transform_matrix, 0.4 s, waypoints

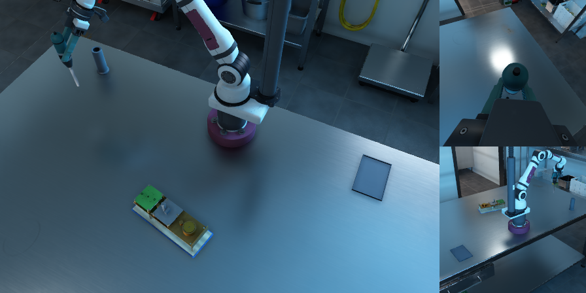R 150 -523 262, 53 -33 -78, -53 -85 0, 36. Camera 804 348 1128, -52 -25 -82, -44 90 0
matrix: 0.661 -0.531 0.530 0.150 -0.415 -0.847 -0.331 -0.523 0.625 -0.002 -0.781 0.262; gripper: 0.036

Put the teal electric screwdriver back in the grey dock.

matrix: 0.421 -0.837 0.351 -0.012 -0.644 -0.548 -0.534 -0.575 0.639 -0.001 -0.769 0.271; gripper: 0.000
